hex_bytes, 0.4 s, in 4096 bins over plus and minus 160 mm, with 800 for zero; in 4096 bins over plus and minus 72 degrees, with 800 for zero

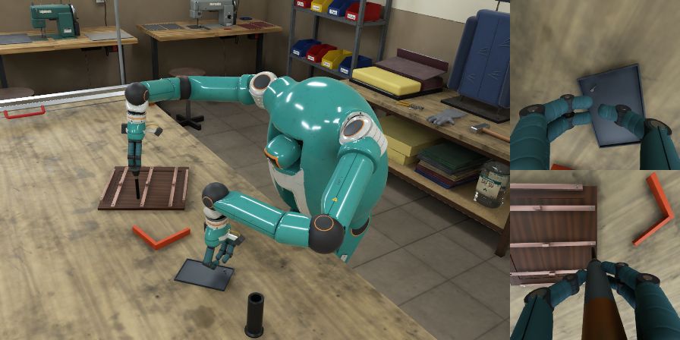R -363 713 1370, -7 100 -7, 11 -6 -99, 19, tips 0 -18 143, 12 16 145, -12 19 146. L -63 857 1045, 4 100 7, -54 9 -84, 6, tips 0 12 129, 12 -11 130, -12 -11 131. Base. Camera 890, 2 47 88, 100 -5 0

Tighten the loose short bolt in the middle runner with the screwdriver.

8288067F880E7F77FBF6D800800800800800800800800800800800800800800800F2E800800800800800800800800800800800800
